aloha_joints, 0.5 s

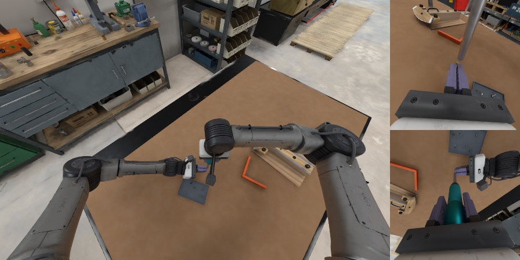R joints 76 29 -82 123 80 -98 93, 389 -61 283, 1 1 -100, -1 100 1, 34. L joints 57 29 -109 95 18 16 -148, 391 -46 77, 0 -96 -27, -100 0 0, 2. Torso joints 394. Base. Head 0 60. Camera 227 0 767, 50 0 -87, 0 -100 0
[0.988, 0.504, -1.900, 1.651, 0.318, 0.278, -2.589, 0.02, 1.334, 0.499, -1.425, 2.150, 1.402, -1.707, 1.621, 0.36, 0.394, 0.000, 0.000, 0.000, 0.001, 1.046]

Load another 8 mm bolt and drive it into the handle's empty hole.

[0.989, 0.505, -1.900, 1.653, 0.318, 0.277, -2.588, 0.00, 1.322, 0.497, -1.438, 2.141, 1.382, -1.701, 1.613, 0.00, 0.394, 0.000, 0.000, 0.000, 0.002, 1.046]
